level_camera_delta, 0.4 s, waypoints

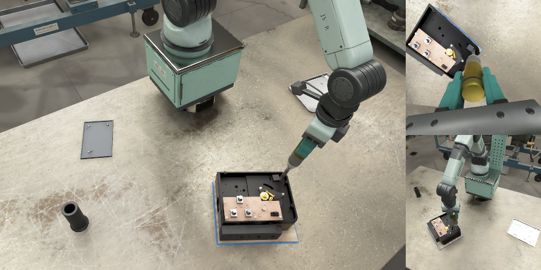R 296 579 419, -4 100 7, 58 -3 81, 33. Camera 829, 6 80 60, 100 -8 0

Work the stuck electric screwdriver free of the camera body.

R502499491504500500468
